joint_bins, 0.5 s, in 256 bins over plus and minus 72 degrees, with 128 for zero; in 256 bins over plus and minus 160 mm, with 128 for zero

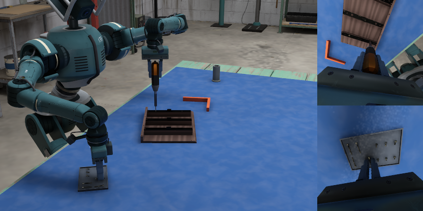R joints 85 50 -92 66 -91 83 146, 556 -389 18, 0 1 -100, -77 64 0, 8. L joints 108 39 -87 114 -71 98 27, 376 128 201, -1 1 -100, -76 -65 0, 32. Torso joints 270. Base. Camera 1478 -1224 747, -58 73 -37, 78 62 -1

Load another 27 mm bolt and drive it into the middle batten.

127 128 128 128 128 127 128 0 128 128 128 128 128 128 128 0 128 128 128 128
